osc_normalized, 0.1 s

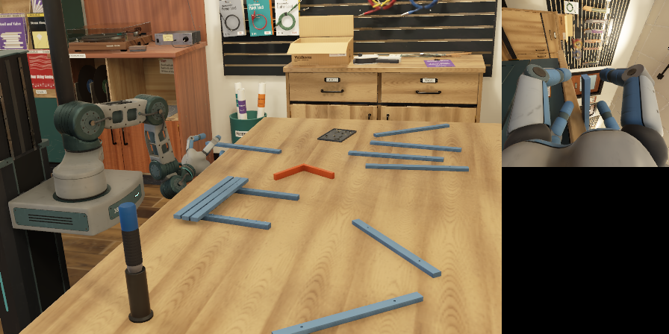R 190 653 762, 21 93 30, 64 -36 68, 73, tips 0 -46 158, 46 0 157, 0 46 157, -47 0 157. Base. Camera 1007 -1332 1400, -30 90 -32, 95 30 -5

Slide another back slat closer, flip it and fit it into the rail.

[-0.007, -0.009, 0.005, -0.191, 0.050, 0.000, 0.08, 0.000, 0.000, 0.000, 0.000, 0.000, 0.000, 0.000, 0.000, 0.000, 0.000, 0.000, 0.000, 0.000, 0.000, 0.000]
